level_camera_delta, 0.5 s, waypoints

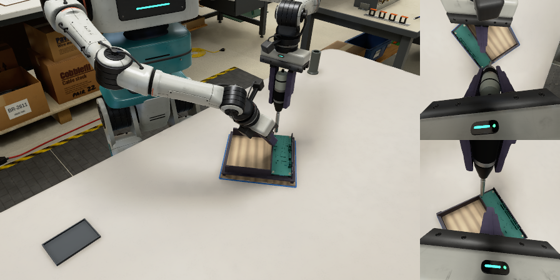R 180 664 860, 49 78 38, 66 -6 -74, 0. L 200 561 921, 0 100 -1, -80 1 60, 37. Base. Camera 718, -1 61 79, 100 1 0

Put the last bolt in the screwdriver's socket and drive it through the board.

R500508500500500500500 L500504499500500500484
